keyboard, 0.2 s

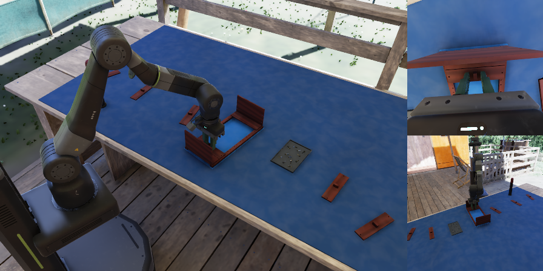R 8 929 941, -1 100 -1, -71 0 70, 26. Base. Camera 958, -1 68 73, 100 2 0

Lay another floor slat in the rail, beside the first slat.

> a1 r13 w4 q2
